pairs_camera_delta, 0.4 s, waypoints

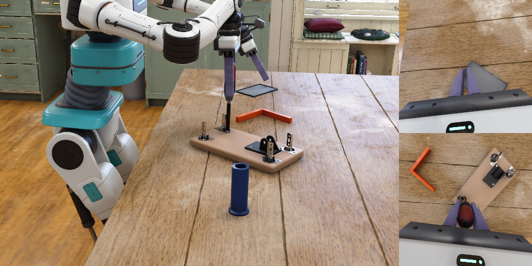R 92 -126 1594, 4 94 35, -18 35 -92, 33. L 263 -225 2152, 49 82 29, -4 36 -93, 11. Base. Camera 619, 1 -93 -36

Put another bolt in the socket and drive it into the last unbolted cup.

R: position x=+1 y=+5 z=+1 rotation rx=-0.3 ry=+0.2 rz=-0.1 grip=-33 | L: position x=+1 y=+0 z=+0 | base forward=+0 left=+0 turn_left=+0.0
